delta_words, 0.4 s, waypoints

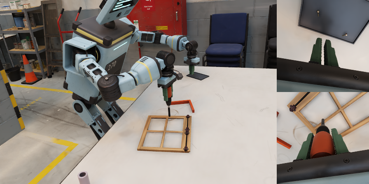R 89 579 1156, 0 100 1, -59 0 -81, 38. L 328 709 1783, -2 100 -1, 69 1 -73, 7. Base. Camera 755, -5 42 91, 99 11 0

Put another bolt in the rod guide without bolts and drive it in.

R up 1 close 38 L right 17 down 14 away 44 tipnear 4 ccw 13 tipleft 3 open 1 B500500500
